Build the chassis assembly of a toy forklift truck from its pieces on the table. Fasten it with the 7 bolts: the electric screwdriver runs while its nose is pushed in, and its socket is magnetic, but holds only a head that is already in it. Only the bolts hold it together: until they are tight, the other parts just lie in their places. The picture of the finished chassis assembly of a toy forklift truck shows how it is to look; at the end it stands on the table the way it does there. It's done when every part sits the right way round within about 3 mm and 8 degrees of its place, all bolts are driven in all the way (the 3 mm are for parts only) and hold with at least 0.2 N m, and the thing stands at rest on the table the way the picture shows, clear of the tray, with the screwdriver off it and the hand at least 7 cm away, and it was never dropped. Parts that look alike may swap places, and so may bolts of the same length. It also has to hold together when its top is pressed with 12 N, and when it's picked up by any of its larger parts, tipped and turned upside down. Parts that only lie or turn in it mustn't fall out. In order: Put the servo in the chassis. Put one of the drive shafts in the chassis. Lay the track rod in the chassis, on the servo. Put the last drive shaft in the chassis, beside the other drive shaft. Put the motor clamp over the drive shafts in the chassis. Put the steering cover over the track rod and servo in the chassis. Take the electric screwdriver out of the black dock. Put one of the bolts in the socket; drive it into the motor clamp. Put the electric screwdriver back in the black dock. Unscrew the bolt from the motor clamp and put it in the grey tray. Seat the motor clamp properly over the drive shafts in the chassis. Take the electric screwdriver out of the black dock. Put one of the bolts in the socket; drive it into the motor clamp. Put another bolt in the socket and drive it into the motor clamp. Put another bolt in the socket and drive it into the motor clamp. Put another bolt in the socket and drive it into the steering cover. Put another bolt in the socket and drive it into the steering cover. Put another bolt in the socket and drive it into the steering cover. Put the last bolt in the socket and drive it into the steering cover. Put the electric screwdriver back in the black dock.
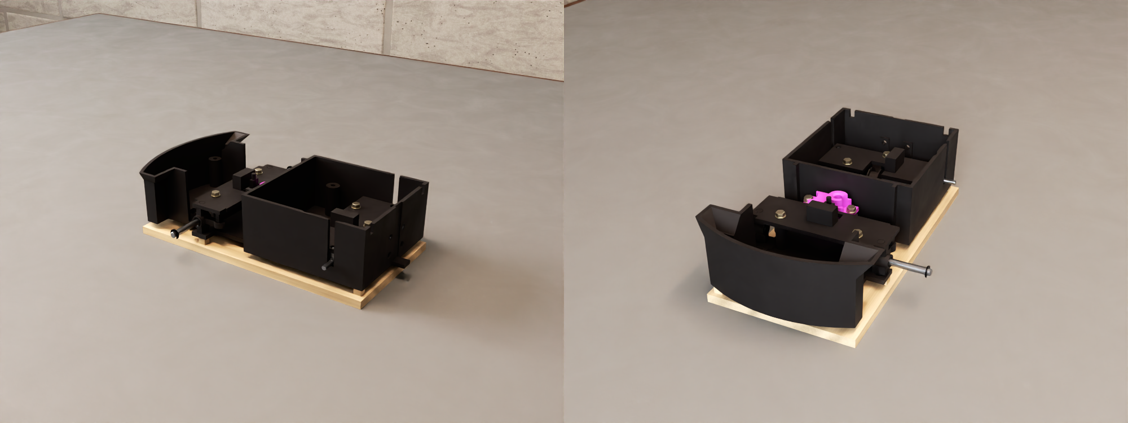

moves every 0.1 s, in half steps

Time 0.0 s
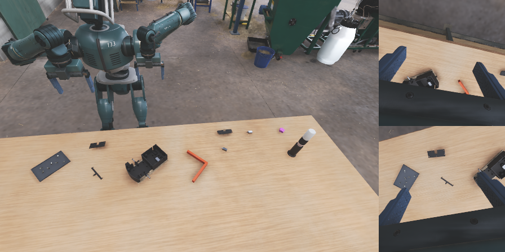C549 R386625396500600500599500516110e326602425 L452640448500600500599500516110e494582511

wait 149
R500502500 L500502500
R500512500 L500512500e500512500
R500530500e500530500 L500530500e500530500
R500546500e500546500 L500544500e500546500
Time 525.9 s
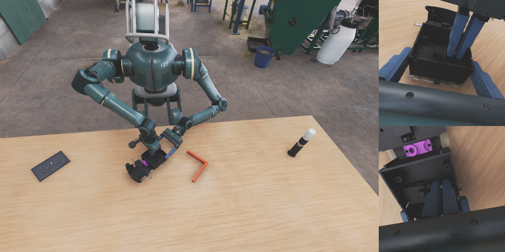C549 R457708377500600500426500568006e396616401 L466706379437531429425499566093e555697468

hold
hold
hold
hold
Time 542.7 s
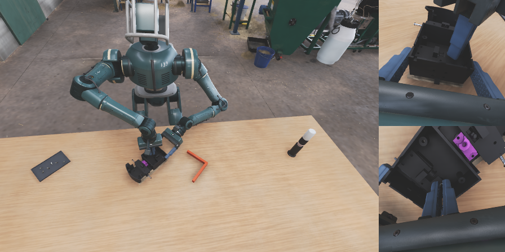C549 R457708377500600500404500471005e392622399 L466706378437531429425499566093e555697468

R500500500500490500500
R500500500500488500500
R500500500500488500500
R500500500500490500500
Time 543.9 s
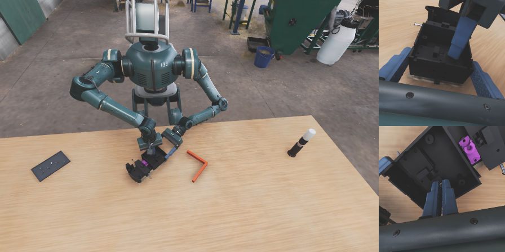C549 R457708377500600499409500460004e392623399 L466706378437531429425499566093e555697468

R500502500500488500500
R500502500500490500500
hold
hold
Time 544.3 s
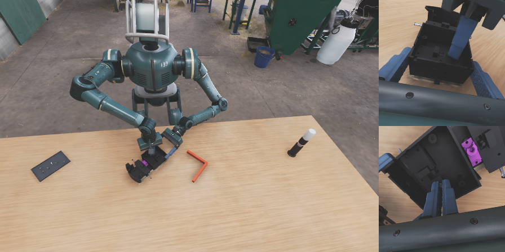C549 R457708377500600499411500454004e392623399 L466706378437531429425499566093e555697468

hold
hold
hold
R500502500500496500500
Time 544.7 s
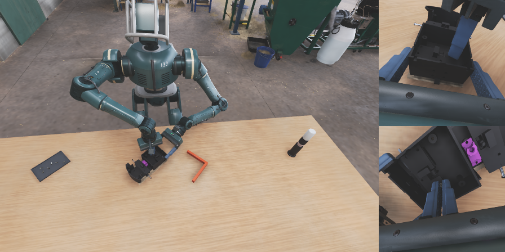C549 R457708377500600499411499454004e392623399 L466706378437531429425499566093e555698468

R500502500500492500500
R500502500500488500500
R501502502500486500500
R501502502501486502500
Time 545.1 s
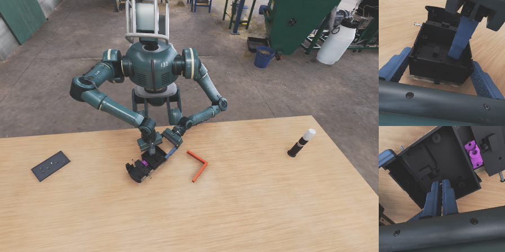C549 R457708377500600499415499448004e391623399 L466706378437531429425499566093e555698468

R501502502502486499500
R501502502502490499500
R501502502500494500500
hold
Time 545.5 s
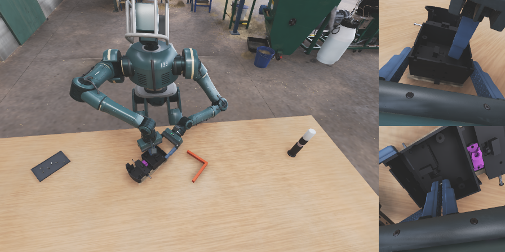C549 R457708377500600499419500442004e391624399 L466706379437531429425499566093e555698469

hold
hold
hold
hold
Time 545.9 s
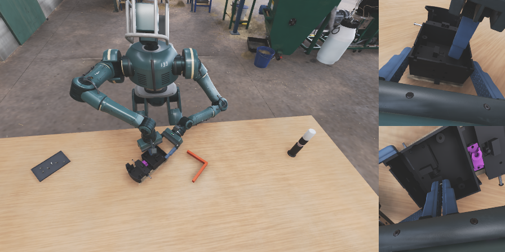C549 R457708377500600499419500442004e391624399 L466706379437531429425499566093e555698469

hold
hold
hold
hold
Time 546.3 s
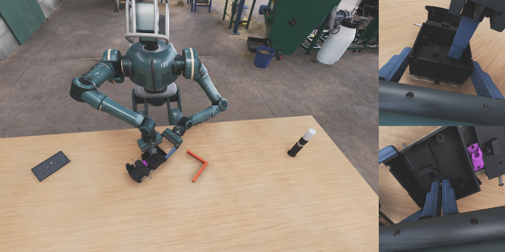C549 R457708377500600499419500442004e391624399 L466706379437531429425499566093e555698469

hold
hold
hold
hold
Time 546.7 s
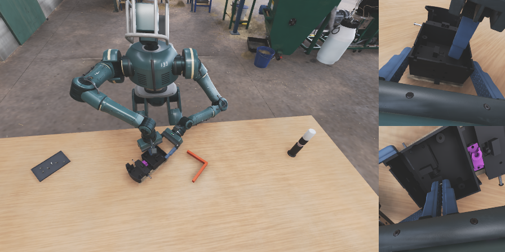C549 R457708377500600499419499442004e391624399 L466706379437531429425499566093e555698469

hold
hold
hold
hold
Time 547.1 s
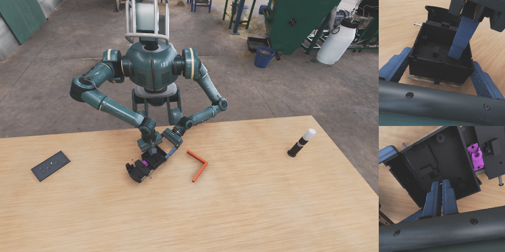C549 R457708377500600499419499442004e391624399 L466706379437531429425499566093e555698468

hold
hold
hold
hold
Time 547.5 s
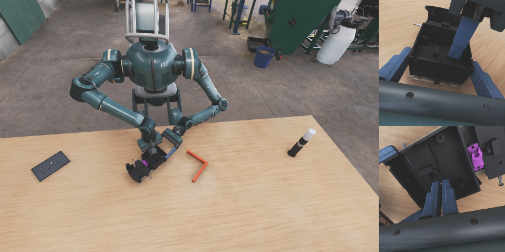C549 R457708377500600499419499442004e391624399 L466706379437531429425499566093e555698468

hold
hold
hold
hold
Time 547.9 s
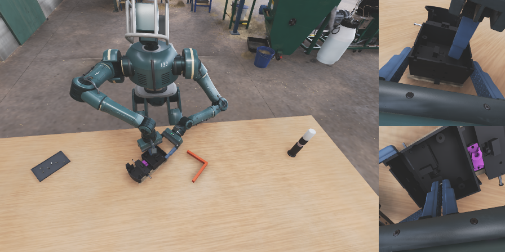C549 R457708377500600499419500442004e391624399 L466706379437531429425499566093e555697468

hold
hold
hold
R500502500500492500500
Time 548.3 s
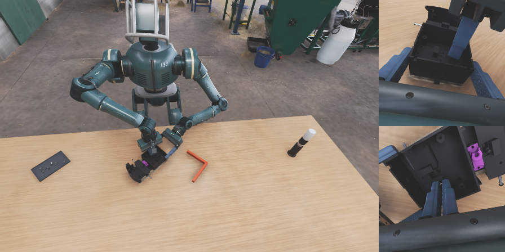C549 R457708377500600499419499441004e391624399 L466706379437531429425499566093e555697468

R500502500500482500500
R500502500500476500500
R498502501500476500500
R498502501500476500500
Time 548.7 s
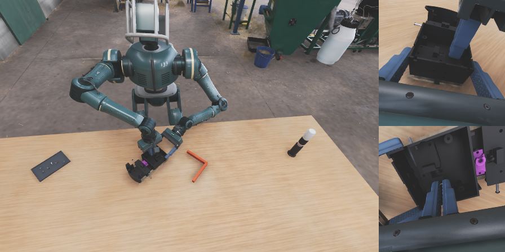C549 R457708377500600499428499430005e391624398 L466706379437531429425499566093e555697468

R498502501501476502500e503498501
R500502500501476502500
R500502500501476502500
R498502501500482500500
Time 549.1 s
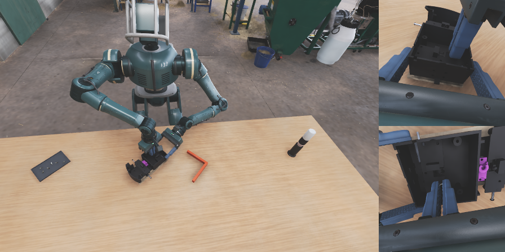C549 R458708377500600499443499418005e391624398 L466706379437531429425499566093e555698468

hold
hold
hold
hold
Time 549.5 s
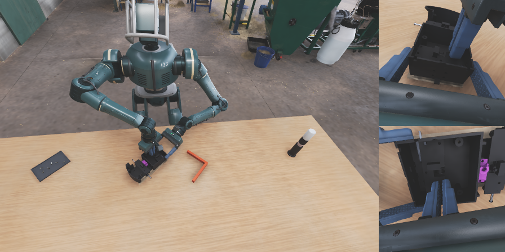C549 R458708377500600499444499417005e391624398 L466706379437531429425499566093e555698468

hold
R498502501501498502500
R498502501501488502500
R498502501502480499500
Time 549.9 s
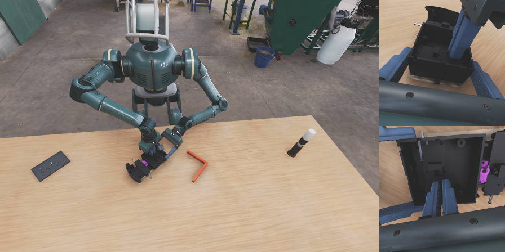C549 R458708377500600499449499414005e391625398 L466706379437531429425499566093e555698468

R498502501503476501500
R498502501501476502500
R498502501498476501500
R498502501500478500500
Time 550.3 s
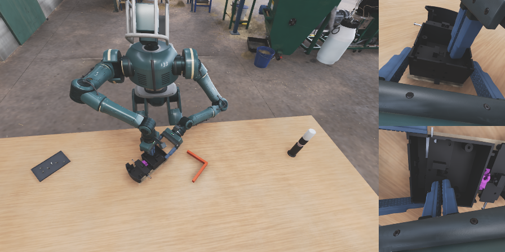C549 R458708377501600499465499406005e390625398 L466706379437531429425499566093e555698468

R498500501501478502500
R498500501501476502500
R498502501501476502500
R498502501500480500500
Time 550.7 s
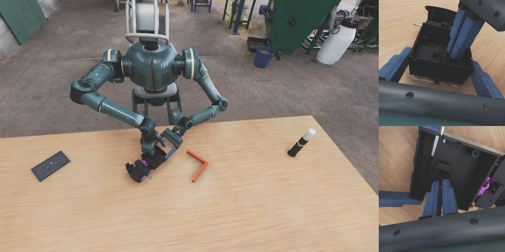C549 R458708377500600499482499402004e390626398 L466706379437531429425499566093e556697468

hold
hold
hold
hold
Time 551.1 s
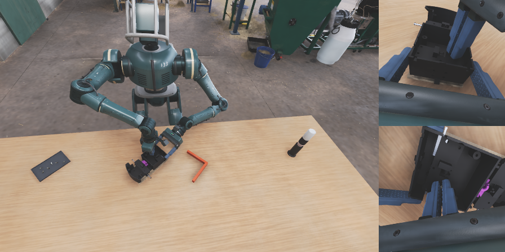C549 R458708377501600499484499401004e390626398 L466706379437531429425499566093e556697468

hold
hold
hold
hold
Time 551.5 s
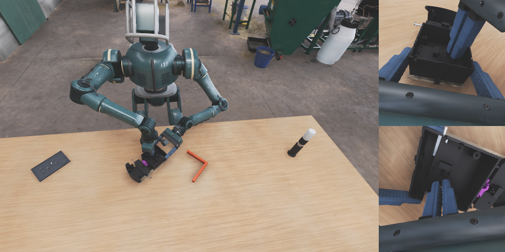C549 R458708377501600499484499401004e390626398 L466706379437531429425499566093e556697468

hold
hold
hold
hold
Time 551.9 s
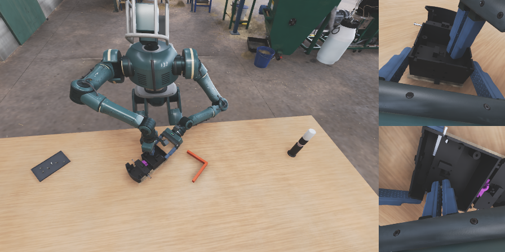C549 R458708377501600499484499401004e390626398 L466706379437531429425499566093e556697468

hold
hold
hold
hold
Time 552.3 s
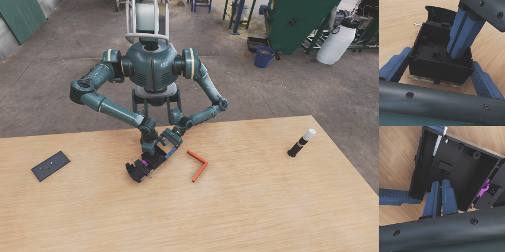C549 R458708377501600499484499401004e390626398 L466706379437531429425499566093e556697468

hold
hold
hold
hold
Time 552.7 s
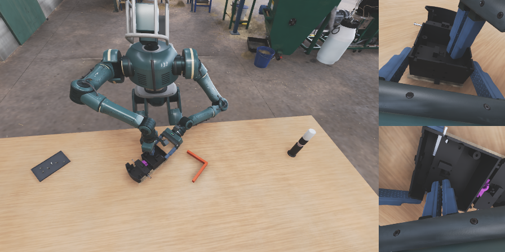C549 R458708377501600499484499401004e390626398 L466706379437531429425499566093e556697468

hold
hold
hold
hold
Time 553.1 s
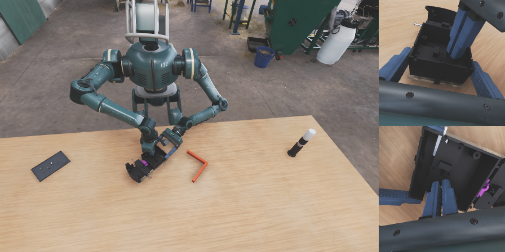C549 R458708377501600499484499401004e390626398 L466706379437531429425499566093e556697468

hold
hold
hold
hold
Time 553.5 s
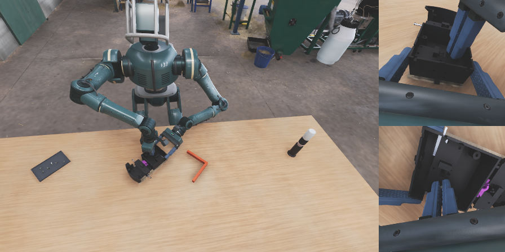C549 R458708377501600499484499401004e390626398 L466706379437531429425499566093e556697468

hold
hold
hold
hold
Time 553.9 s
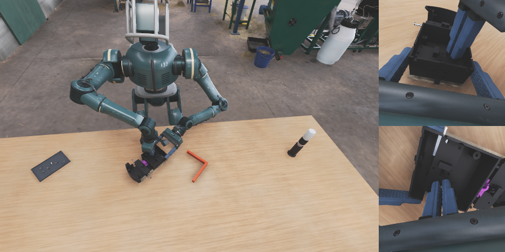C549 R458708377501600499484499401004e390626398 L466706379437531429425499566093e556697468

hold
hold
hold
hold
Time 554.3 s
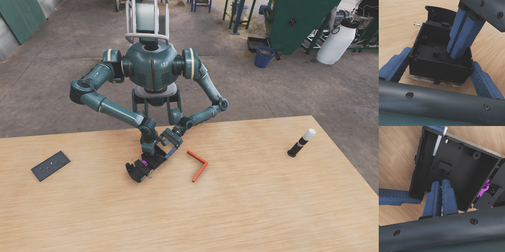C549 R458708377501600499484499401004e390626398 L466706379437531429425499566093e556697468

hold
hold
hold
hold
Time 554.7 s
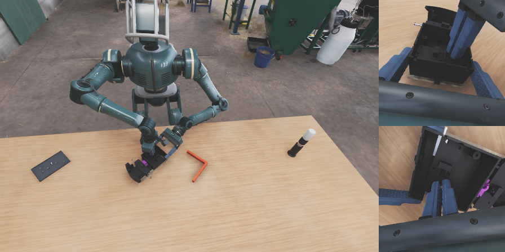C549 R458708377501600499484499401004e390626398 L466706379437531429425499566093e556697468

hold
hold
hold
hold
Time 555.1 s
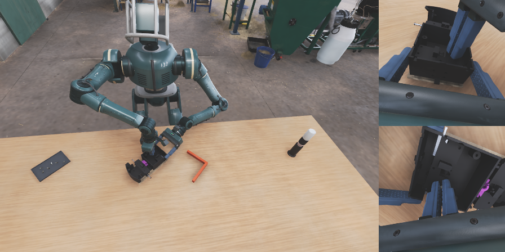C549 R458708377501600499484499401004e390626398 L466706379437531429425499566093e556697468

hold
hold
hold
hold
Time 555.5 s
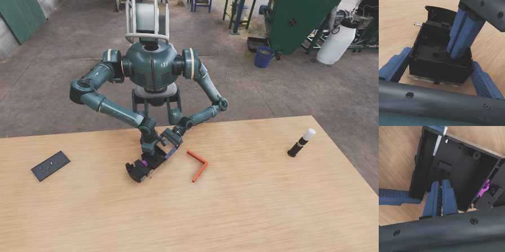C549 R458708377501600499484499401004e390626398 L466706379437531429425499566093e556697468

hold
R498502501501500502500
R498502501501496502500
R498502501501492502500
